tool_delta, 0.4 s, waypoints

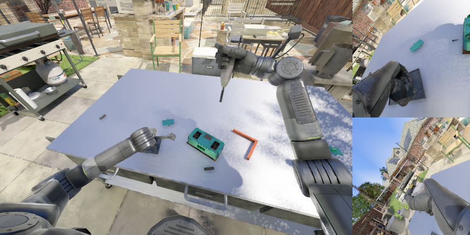R 119 161 450, -99 -6 -16, -16 -3 99, 0, tips 36 64 103, 20 35 72, 6 33 72, -9 28 69, -21 27 69. L -118 569 372, -1 100 1, 10 1 -99, 0, tips 17 -39 107, 19 -52 108, 7 -43 72, -10 -40 64, -21 -40 58. Base. Head 14 42. Camera 597, -1 71 70, 100 1 0

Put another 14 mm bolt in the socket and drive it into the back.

R497515539500499500500t497510494i501509479m500510485r498512481l498513478 L511495468505488509501t500498500i500502499m500500500r500500500l500500500 B500500500
